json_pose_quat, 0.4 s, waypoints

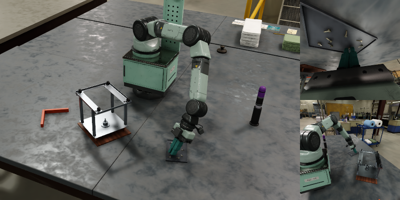R 476 316 22, 42 -27 -86, 54 84 0, 6. Camera 1627 648 1026, -79 -31 -53, -39 92 4
{"arm": {"position": [0.476, 0.316, 0.022], "rotation": [0.250, 0.271, 0.927, -0.074], "gripper": 0.006}}

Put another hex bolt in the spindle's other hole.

{"arm": {"position": [0.476, 0.314, 0.027], "rotation": [0.236, 0.286, 0.926, -0.065], "gripper": 0.004}}
